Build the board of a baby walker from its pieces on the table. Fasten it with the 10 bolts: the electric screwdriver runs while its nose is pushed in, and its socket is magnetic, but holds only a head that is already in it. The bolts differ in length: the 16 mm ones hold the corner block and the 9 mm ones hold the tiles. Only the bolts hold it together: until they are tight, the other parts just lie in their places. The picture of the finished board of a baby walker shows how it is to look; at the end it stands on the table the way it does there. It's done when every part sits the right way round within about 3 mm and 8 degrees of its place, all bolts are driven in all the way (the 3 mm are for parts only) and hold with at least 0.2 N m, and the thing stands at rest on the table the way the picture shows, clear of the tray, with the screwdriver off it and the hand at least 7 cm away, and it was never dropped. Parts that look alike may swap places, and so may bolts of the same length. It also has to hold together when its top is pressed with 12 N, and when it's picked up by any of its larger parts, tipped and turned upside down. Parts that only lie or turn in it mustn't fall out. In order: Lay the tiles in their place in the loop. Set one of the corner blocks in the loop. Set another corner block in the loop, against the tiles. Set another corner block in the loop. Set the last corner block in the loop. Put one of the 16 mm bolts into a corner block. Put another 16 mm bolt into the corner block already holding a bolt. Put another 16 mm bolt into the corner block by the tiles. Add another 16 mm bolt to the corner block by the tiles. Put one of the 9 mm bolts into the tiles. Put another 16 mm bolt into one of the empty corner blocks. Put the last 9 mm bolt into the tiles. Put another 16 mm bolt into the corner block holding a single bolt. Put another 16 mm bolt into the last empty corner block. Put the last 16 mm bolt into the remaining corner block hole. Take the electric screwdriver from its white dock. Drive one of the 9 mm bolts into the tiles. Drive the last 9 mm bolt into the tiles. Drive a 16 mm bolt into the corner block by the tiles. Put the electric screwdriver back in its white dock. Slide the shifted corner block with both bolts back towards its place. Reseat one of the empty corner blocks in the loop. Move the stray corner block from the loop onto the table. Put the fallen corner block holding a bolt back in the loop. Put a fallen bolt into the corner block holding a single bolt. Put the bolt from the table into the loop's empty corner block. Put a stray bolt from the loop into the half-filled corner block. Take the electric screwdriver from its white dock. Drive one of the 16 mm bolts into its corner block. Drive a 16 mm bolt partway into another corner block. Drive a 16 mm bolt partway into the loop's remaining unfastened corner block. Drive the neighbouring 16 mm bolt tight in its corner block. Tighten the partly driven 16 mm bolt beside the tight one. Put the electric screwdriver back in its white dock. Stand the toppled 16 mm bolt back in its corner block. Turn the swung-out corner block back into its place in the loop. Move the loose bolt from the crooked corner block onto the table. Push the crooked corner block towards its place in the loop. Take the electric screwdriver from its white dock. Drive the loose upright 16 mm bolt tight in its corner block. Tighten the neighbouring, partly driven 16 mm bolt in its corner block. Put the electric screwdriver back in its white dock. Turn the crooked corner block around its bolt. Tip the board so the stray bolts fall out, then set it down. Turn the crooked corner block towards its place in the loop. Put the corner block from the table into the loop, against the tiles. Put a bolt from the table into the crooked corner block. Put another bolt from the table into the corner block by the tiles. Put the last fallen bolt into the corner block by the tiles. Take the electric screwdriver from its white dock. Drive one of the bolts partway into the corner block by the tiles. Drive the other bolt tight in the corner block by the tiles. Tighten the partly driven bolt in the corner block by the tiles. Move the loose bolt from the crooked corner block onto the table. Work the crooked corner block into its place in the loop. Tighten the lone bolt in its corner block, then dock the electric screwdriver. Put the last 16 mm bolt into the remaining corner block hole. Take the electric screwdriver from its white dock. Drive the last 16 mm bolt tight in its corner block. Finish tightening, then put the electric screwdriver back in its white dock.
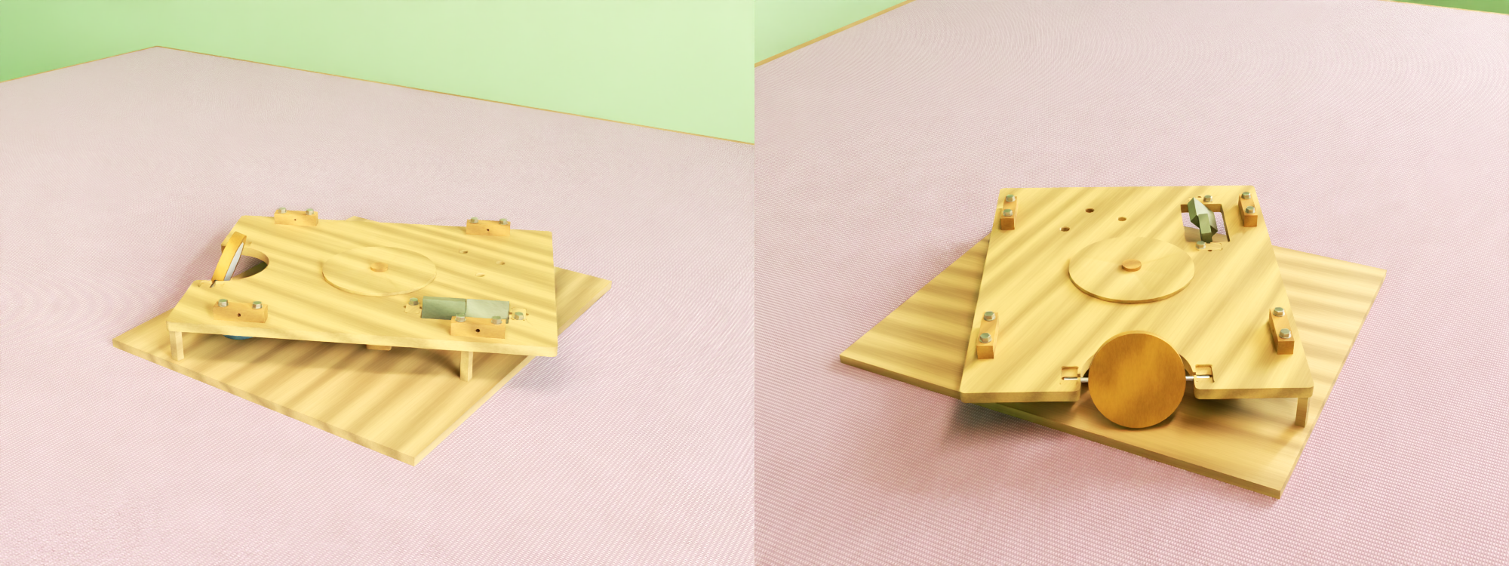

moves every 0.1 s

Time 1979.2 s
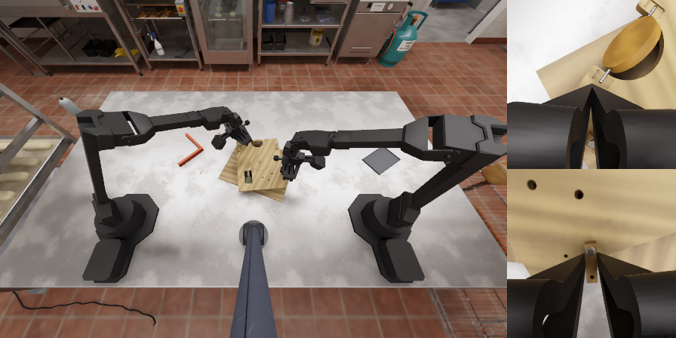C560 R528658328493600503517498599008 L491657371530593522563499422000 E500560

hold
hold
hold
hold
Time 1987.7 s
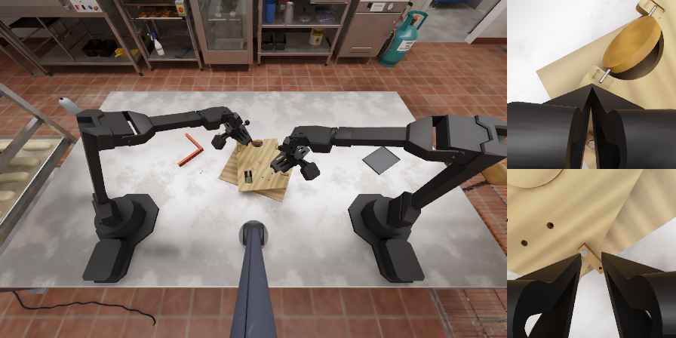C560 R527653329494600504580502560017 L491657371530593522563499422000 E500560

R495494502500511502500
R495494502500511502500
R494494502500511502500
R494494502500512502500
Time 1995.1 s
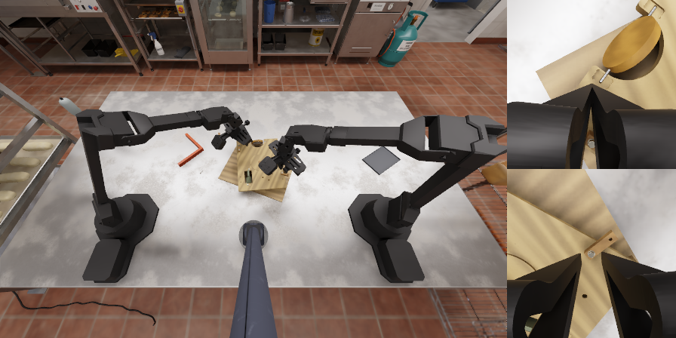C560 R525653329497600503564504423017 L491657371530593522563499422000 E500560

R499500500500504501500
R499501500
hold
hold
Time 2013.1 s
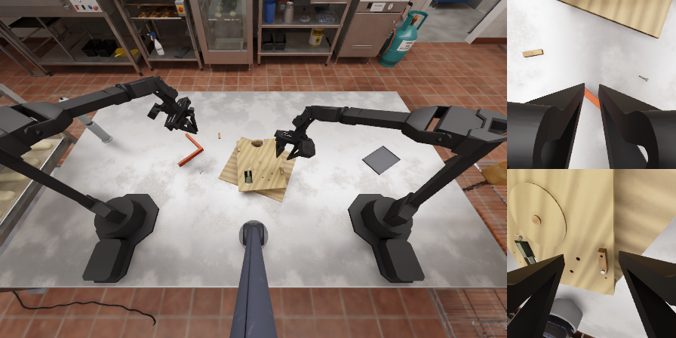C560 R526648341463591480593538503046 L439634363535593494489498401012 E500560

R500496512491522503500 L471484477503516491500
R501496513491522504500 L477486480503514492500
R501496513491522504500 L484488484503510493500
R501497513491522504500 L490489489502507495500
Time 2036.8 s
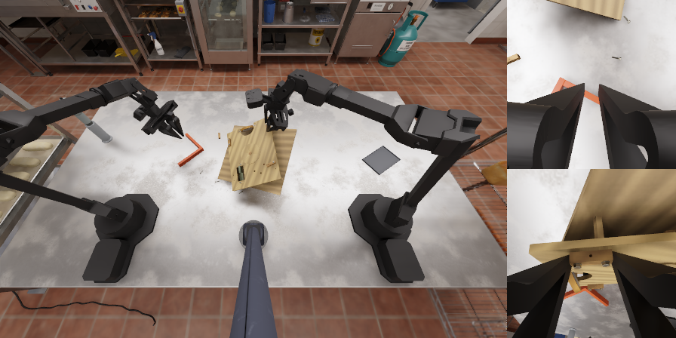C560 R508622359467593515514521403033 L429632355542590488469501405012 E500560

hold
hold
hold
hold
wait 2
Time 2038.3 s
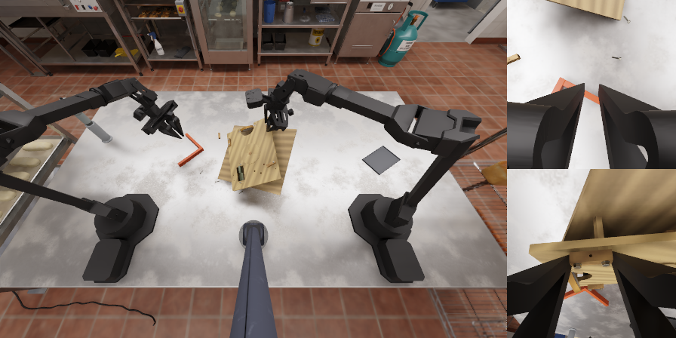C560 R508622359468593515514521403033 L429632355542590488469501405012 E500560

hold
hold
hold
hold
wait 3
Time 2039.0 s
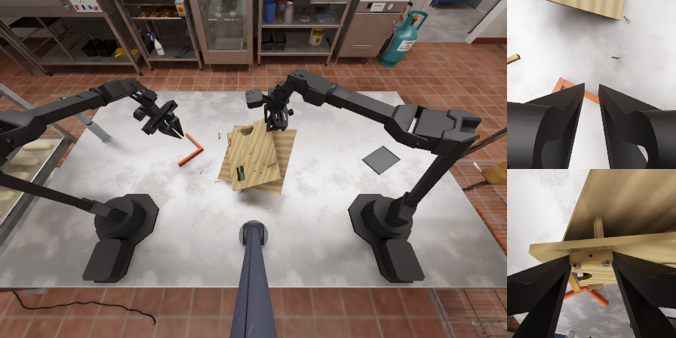C560 R508622360468593515514521403033 L429631355542590488469501405012 E500560

hold
hold
hold
hold
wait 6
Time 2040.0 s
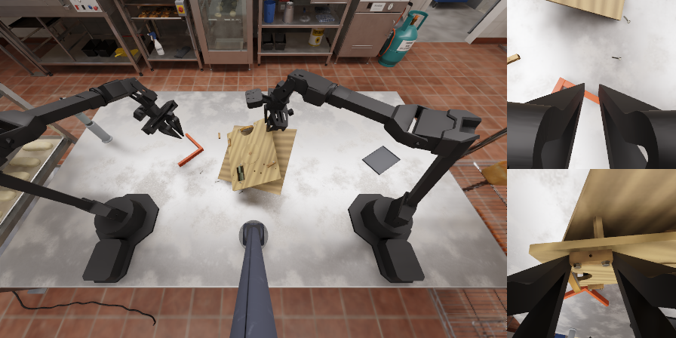C560 R508622360468593515514521403033 L429631355542590488469501405012 E500560

hold
hold
hold
hold
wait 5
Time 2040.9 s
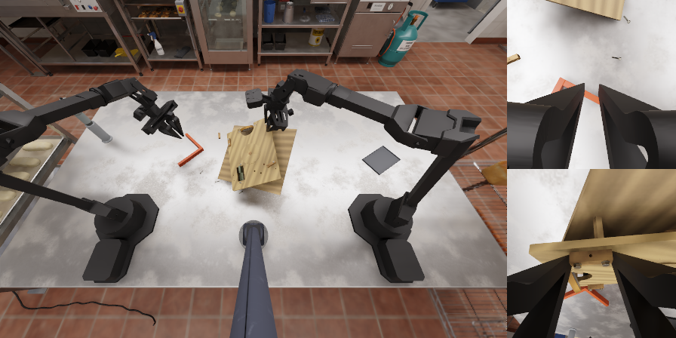C560 R508622360468593515514521403033 L429631355542590488469501405012 E500560

hold
hold
hold
hold
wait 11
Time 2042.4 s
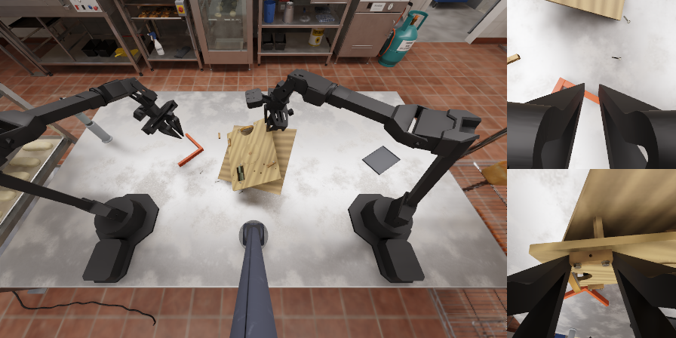C560 R508622360468593515514521403033 L429631355542590488469501405012 E500560

hold
hold
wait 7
R500487501502500504500
R505488502501500507500
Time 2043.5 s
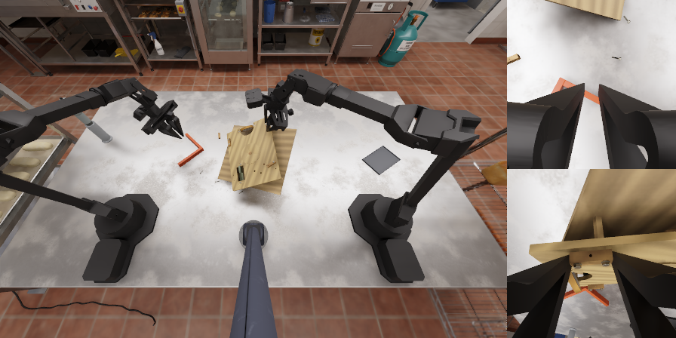C560 R508622360467593515515521403033 L429631355542590488469501405012 E500560

R509492504501500509500
R510494503500501512500
R510494503500501513500
R511496504499501513500
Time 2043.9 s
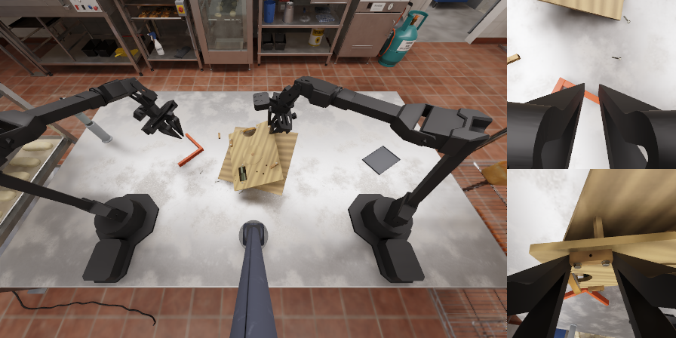C560 R512628362461591513514519403033 L429631355542590488469501405012 E500560

R510498504499501513500
R510499504499501513500
R510499504499501513500
R510500504499501513500
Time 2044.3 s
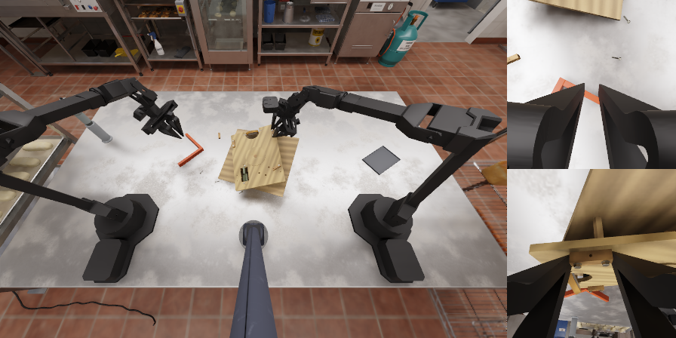C560 R515635363453588509512516402033 L429631355542590488469501405012 E500560

R509505504498501512500
R507510505497501510500
R506512505497502509500
R505513505497502509500
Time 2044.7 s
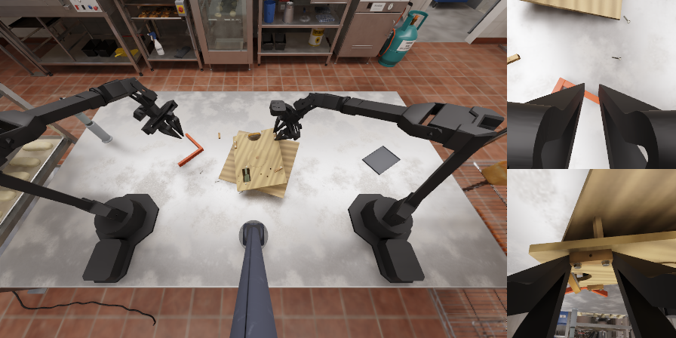C560 R519641364445584506511514402033 L429631355542590488469501405012 E500560

R505515504497502508500
R505514504497503508500
R504513503496503508500
R504512503496503508500
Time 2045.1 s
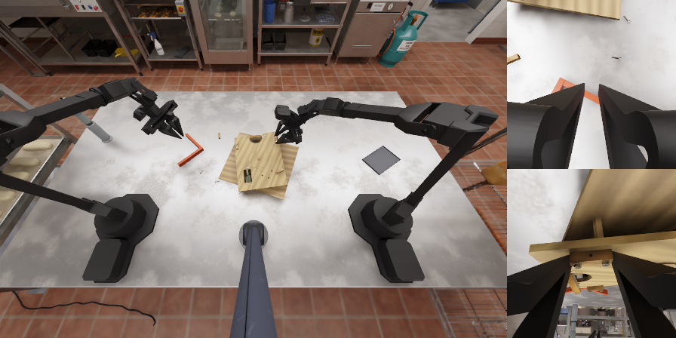C560 R521647365440580503510512401033 L429631355542590488469501405012 E500560

R503512503496503508500
R502511502497502508500
R501510502497502507500
R500507502497502506500
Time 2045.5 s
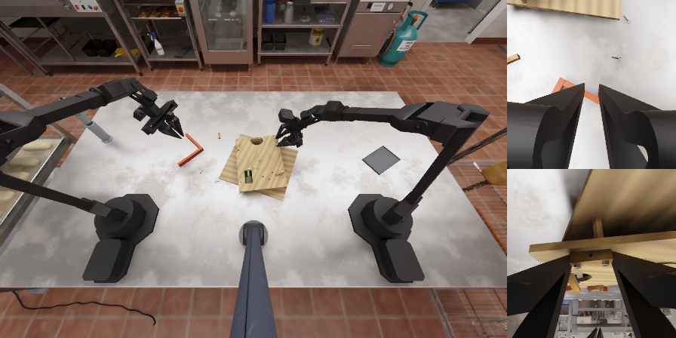C560 R523653366435576501509509401033 L429631355542590488469501405012 E500560

R500504502
R500502502498502504500
R499501501
R499501500499501503500
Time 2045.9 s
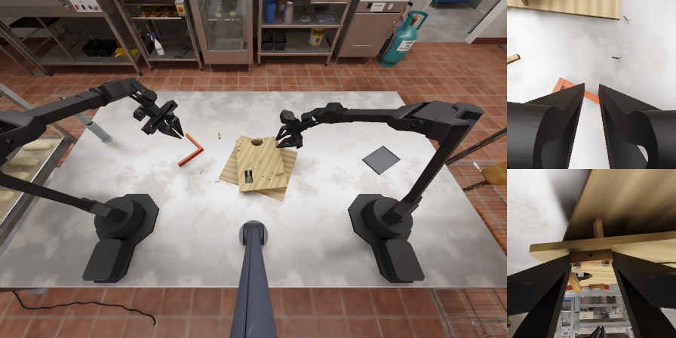C560 R523655366433574500508507401033 L429631355542590488469501405012 E500560

R499500500499500503500
R499500500499500503500
R499500500499500503500
R499500499500499503500
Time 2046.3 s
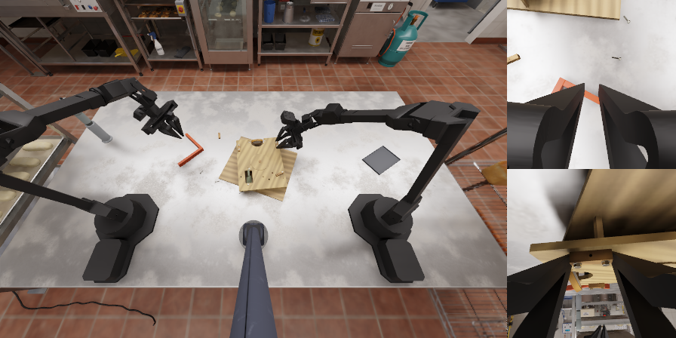C560 R523657366432573499507506400033 L429631355542590488469501405012 E500560

R499499499500499503500
hold
hold
hold
hold
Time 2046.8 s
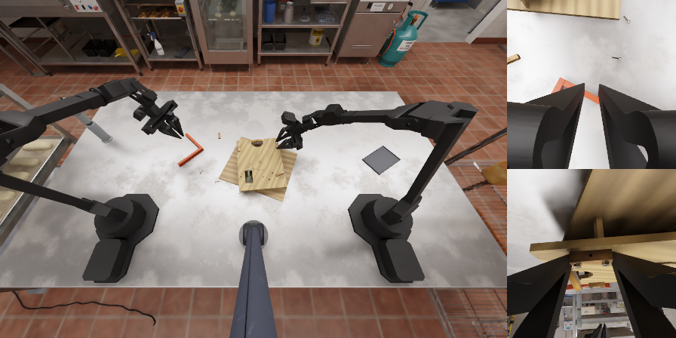C560 R524658366431572499507505400033 L429631355542590488469501405012 E500560

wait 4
R498495501501499501500
R498494507501500501500
R499494514
R501493520
R503493525
R505493528503501502500
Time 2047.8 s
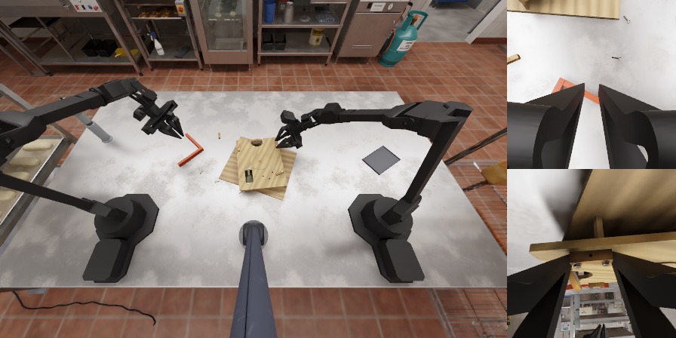C560 R523658368431572497509504401033 L429631355542590488469501405012 E500560

R507493531
R509493532
R510493531
hold
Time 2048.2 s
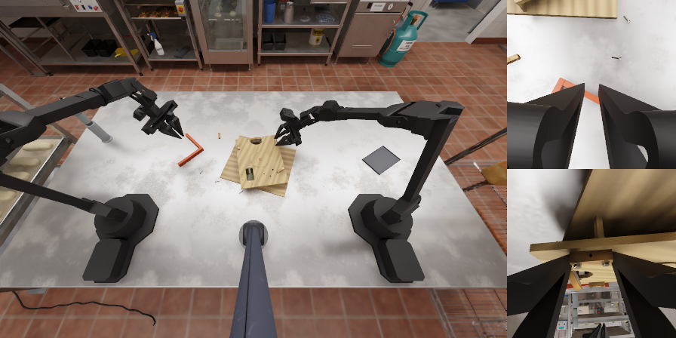C560 R522658371430572495512505401033 L429631355542590488469501405012 E500560

hold
hold
hold
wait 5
L501494501
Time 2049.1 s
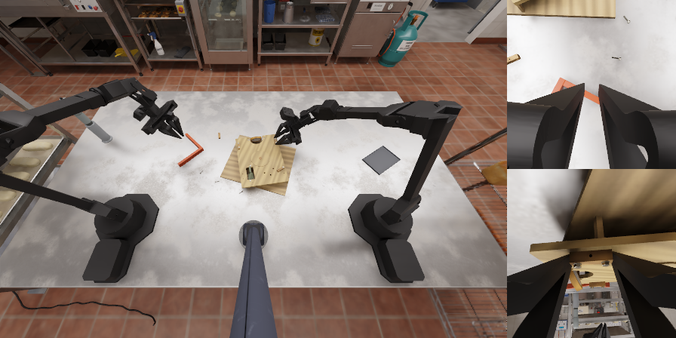C560 R523658372430572495512505401033 L429631355542590488469502405012 E500560

hold
hold
hold
hold
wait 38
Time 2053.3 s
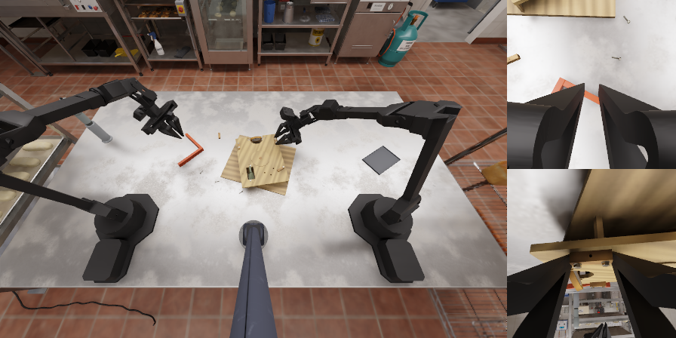C560 R523658372430572495512505401033 L429631355542590488469502405012 E500560

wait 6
R510493520
R511493522
R511493525
R512493528
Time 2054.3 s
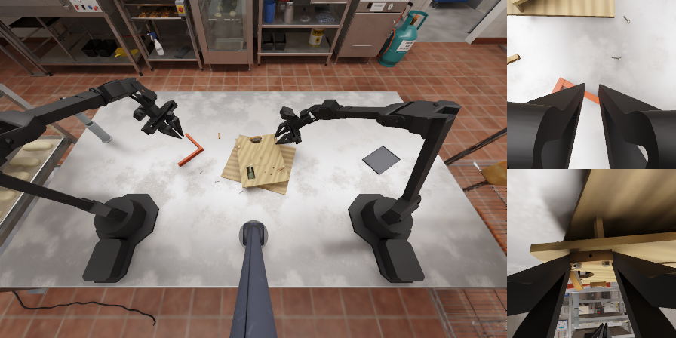C560 R523658373430572495512505401033 L429631355542590488469502405012 E500560

R512492531
R513492533
R514492534
R515492534
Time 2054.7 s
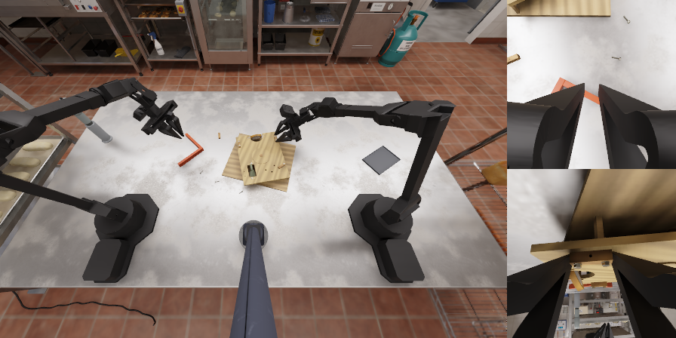C560 R523658376431572495513505401033 L429631355542590488469502405012 E500560

R514491532
R514491528
hold
hold
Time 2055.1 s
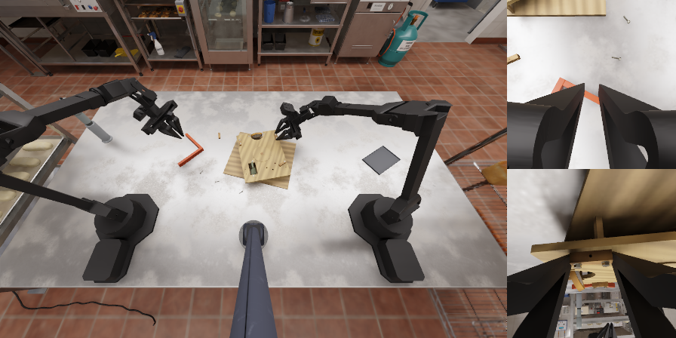C560 R524658379431572495513505401033 L429631355542590488469502405012 E500560

hold
hold
hold
hold
hold
hold
R508491516502504501500
R505490513
R503489510502502501500
R501488508
R500488506502501502500
R498487504
R498487504502500502500
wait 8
R498487504
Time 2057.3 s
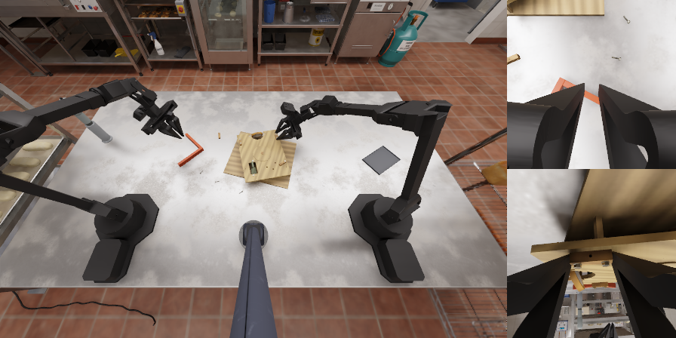C560 R524658379431572495512505401033 L429631355542590488469502405012 E500560

hold
hold
hold
hold
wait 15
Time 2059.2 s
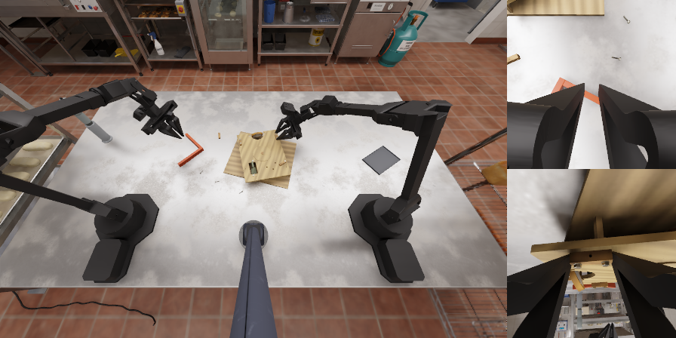C560 R524658379431572495513505401033 L429631355542590488469502405012 E500560

hold
hold
hold
hold
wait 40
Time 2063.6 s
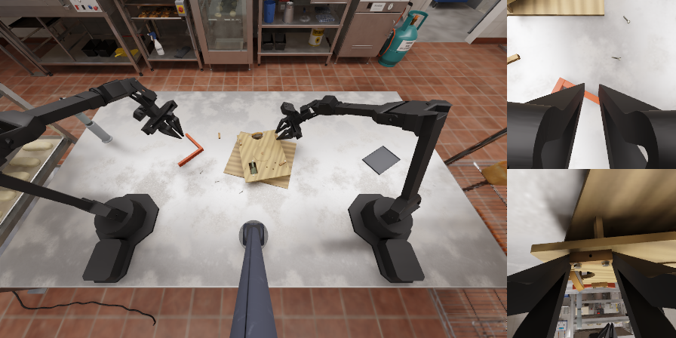C560 R524658379431572495513505401033 L429631355542590488469502405012 E500560

hold
hold
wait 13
R498487504502501502515 L502495504502499499500
L504497508501498500500
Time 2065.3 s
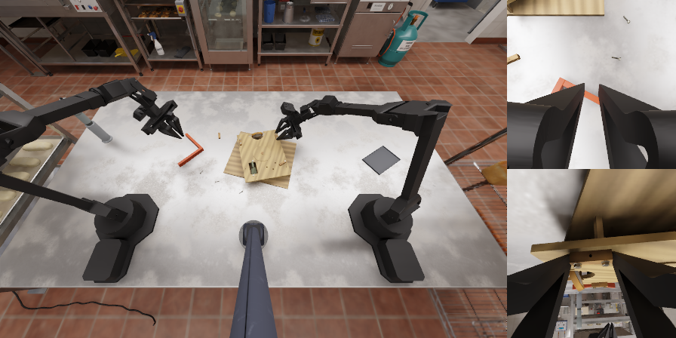C560 R524658379431572495513505401039 L429631355542590488469502405012 E500560

L507501516501495503500
L511504525500492505500
L516507533501490508536
L522510540501487510500
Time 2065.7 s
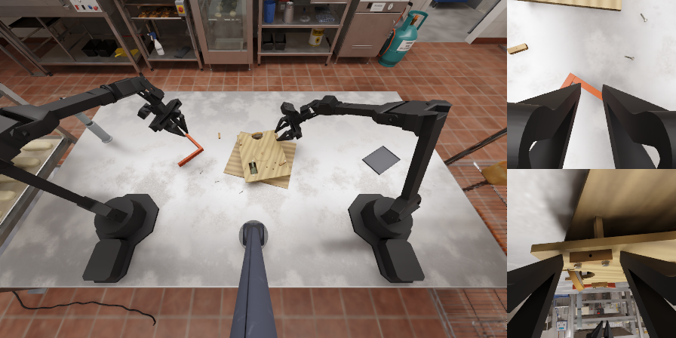C560 R524658379431572495513505401048 L432634362537592490479497402022 E500560

R500484504 L528514545502485511500
R504479504 L533517547503484511500
R509472501502500501500 L535520548505484510500
R514464497503498501500 L536522547506484510500
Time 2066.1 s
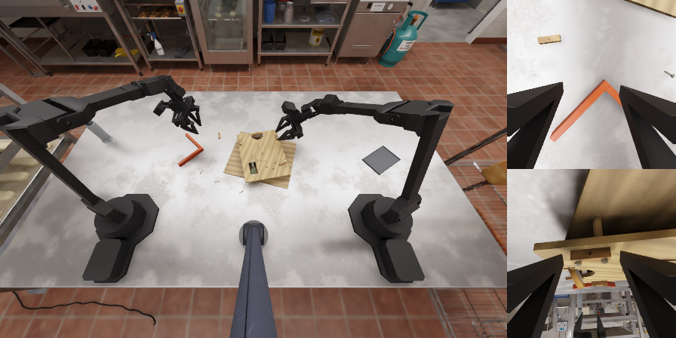C560 R525656379431572495512504401048 L441642376526597496499496400048 E500560

R513461485504493499472 L536524543506485508500
R507463468505488496500 L534526538507487507500
R499468454505484494500 L529525530506490504500
R492474446505481493500 L521522522506493502500
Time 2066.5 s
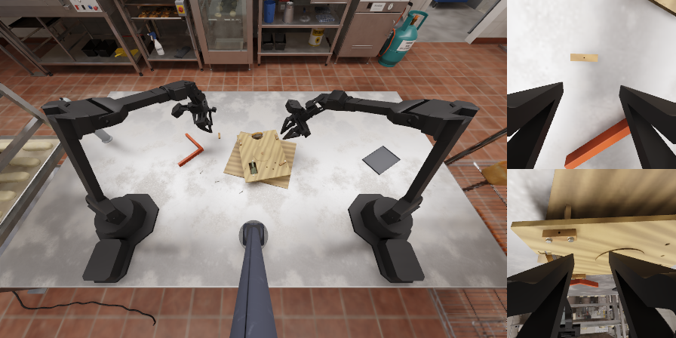C560 R528649370436576488525506403025 L451653386517598503514500401048 E500560

R490479443505480492500 L514518514504496501500
R492482443506480492500 L507514508
R496485446507481492500 L504509504502500500500
R498489449507481492500
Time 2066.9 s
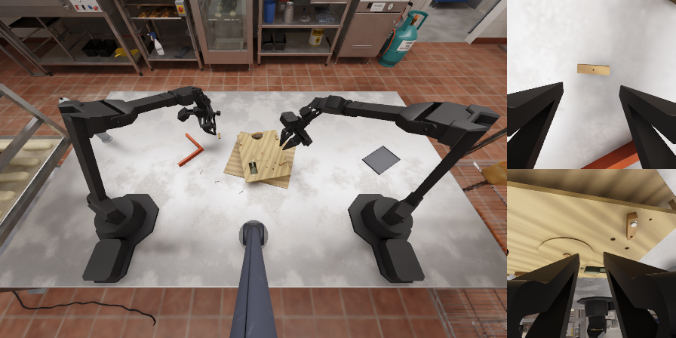C560 R526647352448583479546506411020 L452658388516599505517502401048 E500560

R500498458506484493500
R501510469504488495500
R502516481503493497500
R501514492
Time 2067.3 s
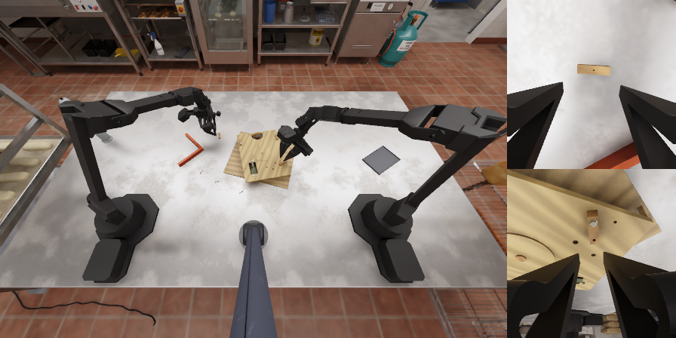C560 R526651342457587476558505418020 L452659388516599505517502401048 E500560

R500510497
hold
hold
hold
hold
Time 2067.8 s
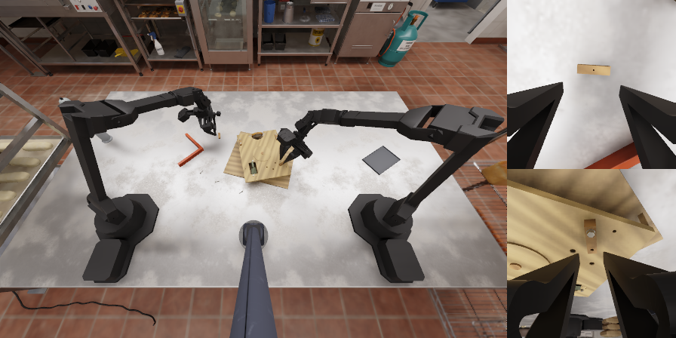C560 R526653341458587476558506419020 L452659388516599505517502401048 E500560

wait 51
R498497500
hold
hold
hold
hold
hold
hold
hold
hold
hold
hold
hold
R498498500 L502495501501500498503
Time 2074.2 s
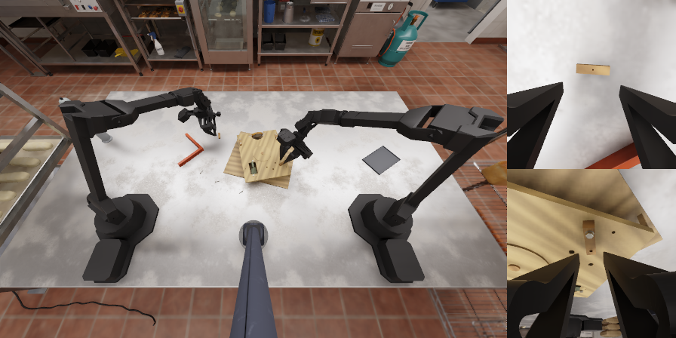C560 R526654341458587476558506419020 L452659388516599505517502401048 E500560

R498500500 L503494502502500497500
R499503500 L504494503503500494496
R499506499 L506497504504500491500
R500507499 L508500505504500489500
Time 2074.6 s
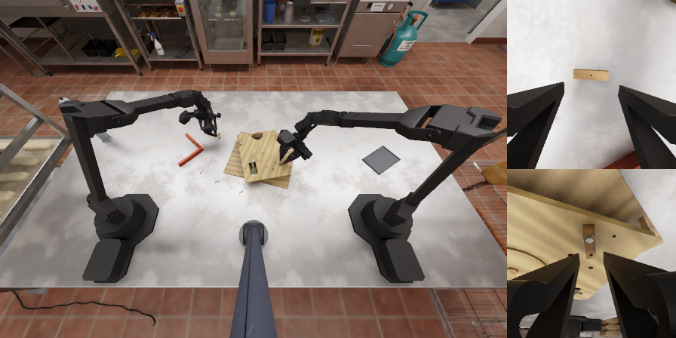C560 R527655341458587476558506419020 L453661388520598505516502401046 E500560

R499507500500500500500 L508505505503499490500
R499506500500500500480 L507508504
R499504500 L506510502
L505510501
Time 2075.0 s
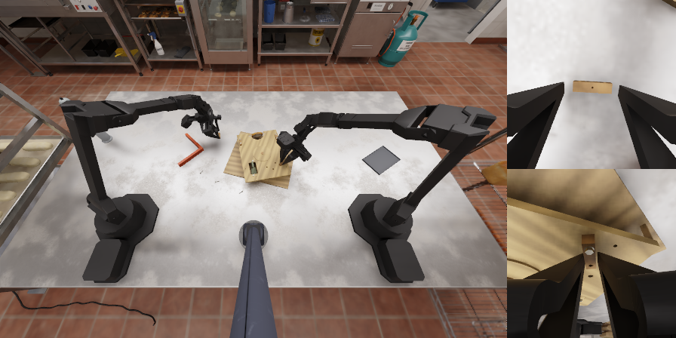C560 R527658341458588476558505419009 L455665388527596507517503401046 E500560

L504505501501500498500
L504501500
hold
L503497500501500499460
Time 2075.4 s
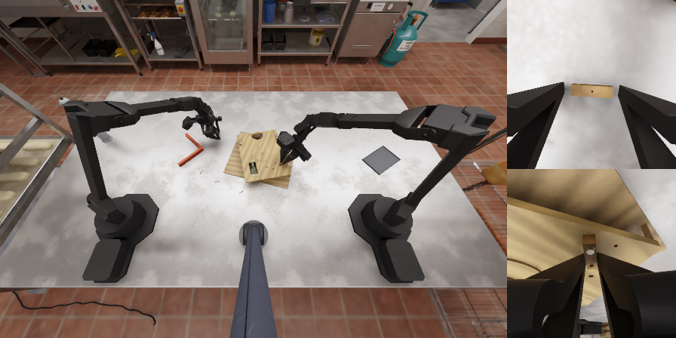C560 R527658341458588476558505419008 L455667388527596507517503401046 E500560

L503497500501500499460
L502497502501500499460
L502497503501500499466
R499499500
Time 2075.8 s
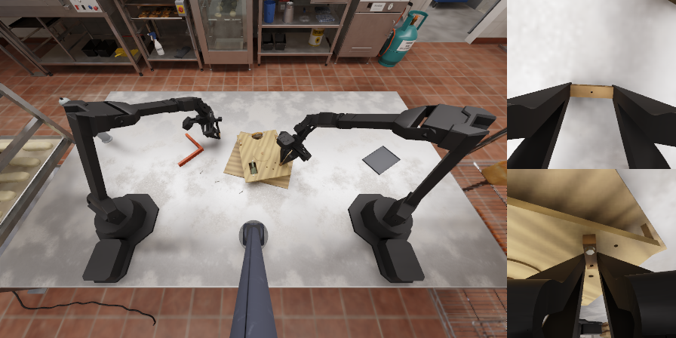C560 R527658341458588476558505419008 L456667388527596506517502401033 E500560

hold
hold
hold
hold
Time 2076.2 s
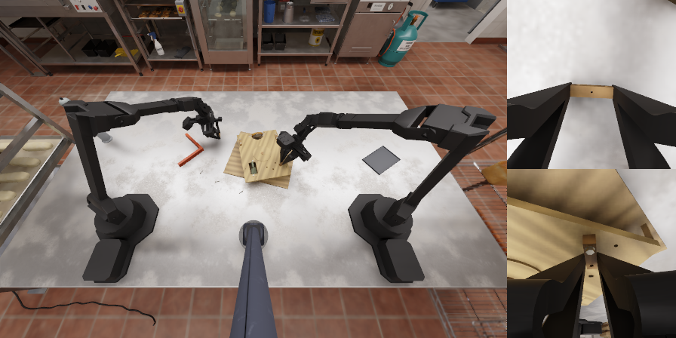C560 R527658341458588476558505419008 L456667388527596506517502401033 E500560

hold
hold
hold
hold
